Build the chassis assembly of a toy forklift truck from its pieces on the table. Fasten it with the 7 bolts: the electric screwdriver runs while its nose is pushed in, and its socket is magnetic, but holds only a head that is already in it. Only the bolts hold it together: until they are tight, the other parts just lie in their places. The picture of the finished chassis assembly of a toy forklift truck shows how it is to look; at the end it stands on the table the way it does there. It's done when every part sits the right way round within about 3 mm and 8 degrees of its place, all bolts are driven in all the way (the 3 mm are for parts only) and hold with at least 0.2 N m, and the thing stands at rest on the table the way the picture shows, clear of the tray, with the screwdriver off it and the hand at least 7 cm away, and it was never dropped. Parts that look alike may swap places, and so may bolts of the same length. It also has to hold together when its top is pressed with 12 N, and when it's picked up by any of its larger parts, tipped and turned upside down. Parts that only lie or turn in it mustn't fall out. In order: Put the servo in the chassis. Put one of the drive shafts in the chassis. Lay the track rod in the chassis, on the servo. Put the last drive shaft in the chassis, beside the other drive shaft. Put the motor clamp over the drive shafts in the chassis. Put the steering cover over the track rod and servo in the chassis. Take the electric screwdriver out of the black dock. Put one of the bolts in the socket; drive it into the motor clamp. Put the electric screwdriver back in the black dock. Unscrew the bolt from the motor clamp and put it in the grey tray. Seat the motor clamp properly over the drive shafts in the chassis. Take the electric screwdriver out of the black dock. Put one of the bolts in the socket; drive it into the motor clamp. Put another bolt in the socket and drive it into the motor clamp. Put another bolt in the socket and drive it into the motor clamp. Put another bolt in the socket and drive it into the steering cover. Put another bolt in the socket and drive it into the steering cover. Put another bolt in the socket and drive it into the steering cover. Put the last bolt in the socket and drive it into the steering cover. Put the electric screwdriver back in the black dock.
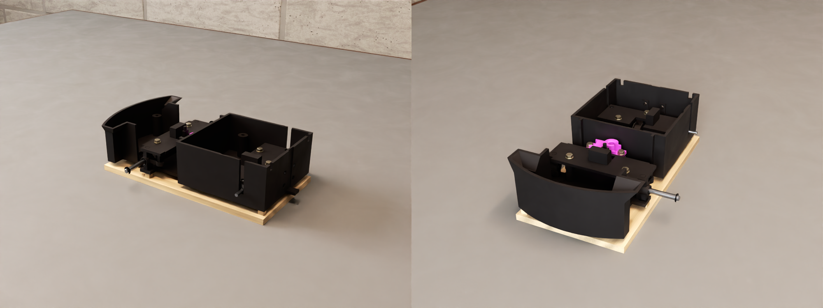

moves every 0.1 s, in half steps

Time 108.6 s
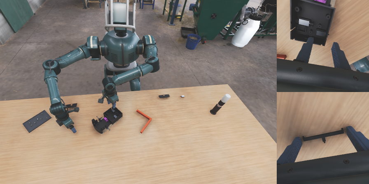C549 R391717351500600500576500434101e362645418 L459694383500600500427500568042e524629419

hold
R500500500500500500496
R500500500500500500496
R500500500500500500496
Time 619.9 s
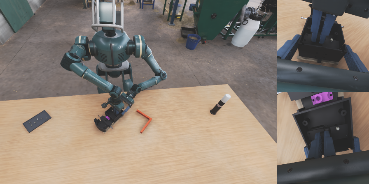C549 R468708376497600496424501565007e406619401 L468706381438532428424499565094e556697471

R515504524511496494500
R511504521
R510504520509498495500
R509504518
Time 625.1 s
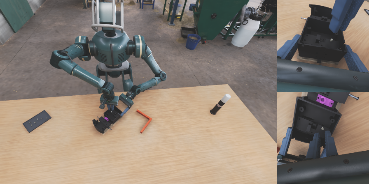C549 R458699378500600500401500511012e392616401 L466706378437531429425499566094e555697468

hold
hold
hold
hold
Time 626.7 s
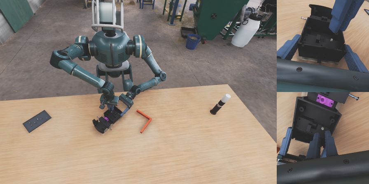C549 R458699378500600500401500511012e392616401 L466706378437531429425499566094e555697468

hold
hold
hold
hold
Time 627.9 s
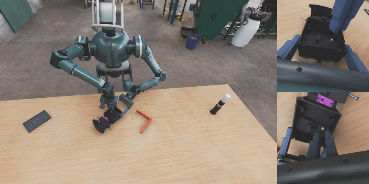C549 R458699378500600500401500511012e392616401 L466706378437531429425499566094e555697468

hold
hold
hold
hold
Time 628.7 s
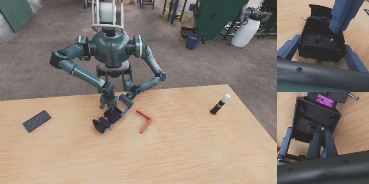C549 R458699378500600500401500511012e392616401 L466706378437531429425499566094e555697468

hold
hold
hold
hold
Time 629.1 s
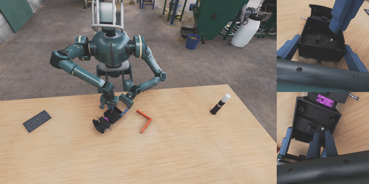C549 R458699378500600500401500511012e392616401 L466706378437531429425499566094e555697468

hold
hold
hold
hold
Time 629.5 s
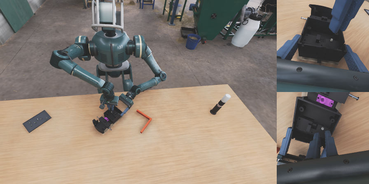C549 R458699378500600500401500511012e392616401 L466706378437531429425499566094e555697468

hold
hold
hold
hold
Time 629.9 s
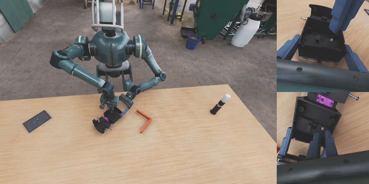C549 R458699378500600500401500511012e392616401 L466706378437531429425499566094e555697468

hold
hold
hold
hold
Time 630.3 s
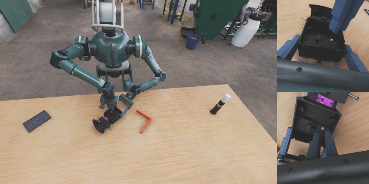C549 R458699378500600500401500511012e392616401 L466706378437531429425499566094e555697468

hold
hold
hold
hold
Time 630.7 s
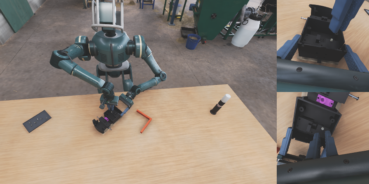C549 R458699378500600500401500511012e392616401 L466706378437531429425499566094e555697468

hold
hold
hold
hold
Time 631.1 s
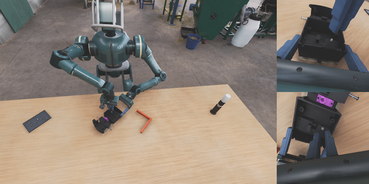C549 R458699378500600500401500511012e392616401 L466706378437531429425499566094e555697468

hold
hold
hold
hold
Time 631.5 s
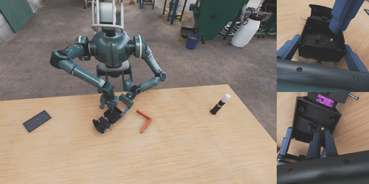C549 R458699378500600500401500511012e392616401 L466706378437531429425499566094e555697468

hold
hold
hold
hold
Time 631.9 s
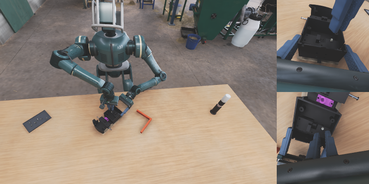C549 R458699378500600500401500511012e392616401 L466706378437531429425499566094e555697468

hold
hold
hold
hold
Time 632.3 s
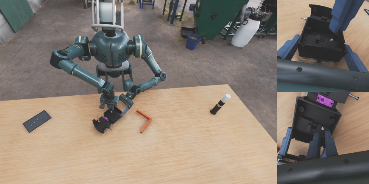C549 R458699378500600500401500511012e392616401 L466706378437531429425499566094e555697468

hold
hold
hold
R500502500500506500500
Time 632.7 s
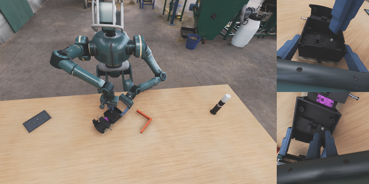C549 R458699378500600500401500512012e392616401 L466706378437531429425499566094e555697468

R499506498500518500500
R499510498500528500500
R502514499500534500500
R502514499500538500500
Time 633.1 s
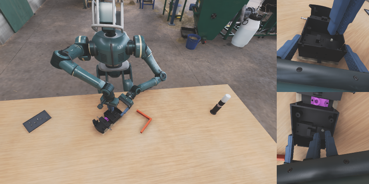C549 R458702378500600500406500533012e393616401 L466706378437531429425499566094e555697468

R500514500500538500500
R500514500498538501500
R502516499498536501500
R500518500500530500500
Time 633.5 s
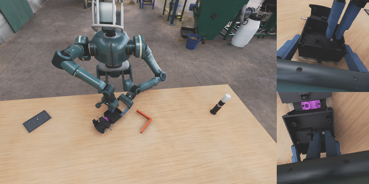C549 R458705377499600500418500558012e395616401 L466706378437531429425499566094e555697468

R500518500499518498500
R501516502
R501508502500500500500
R500502500
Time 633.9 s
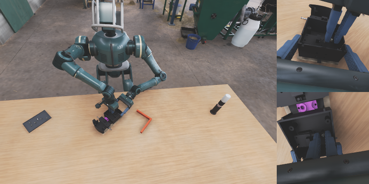C549 R459707378500600499421500562012e396617401 L466706378437531429425499566094e555697468

hold
hold
hold
R500500500500500500488
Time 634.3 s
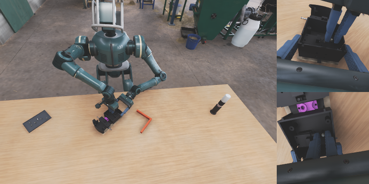C549 R458707378500600500421500561011e396617400 L466706378437531429425499566094e555697468

hold
hold
hold
hold
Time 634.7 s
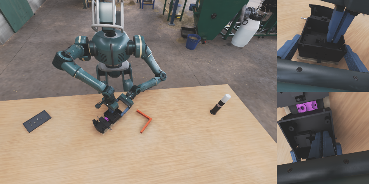C549 R458708378500600500421500561004e396617400 L466706378437531429425499566094e555697468

hold
hold
hold
hold
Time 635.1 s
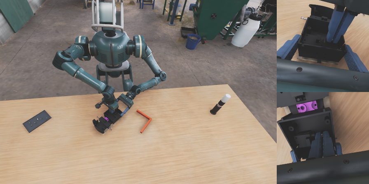C549 R458708378500600499421500561004e396617401 L466706378437531429425499566094e555697468

hold
hold
R500502500
R500504500
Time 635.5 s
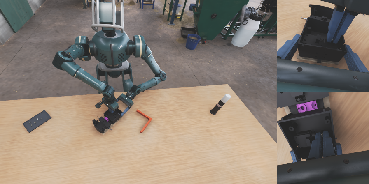C549 R458708378500600499421500561004e396617401 L466706378437531429425499566094e555697468

R500506500
hold
R500508500
R500510500
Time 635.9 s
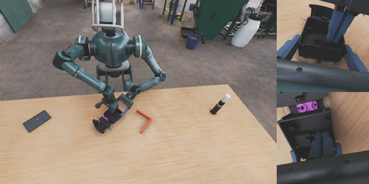C549 R458708378500600499421500561004e396617400 L466706378437531429425499566094e555697468

R500512500
hold
hold
hold
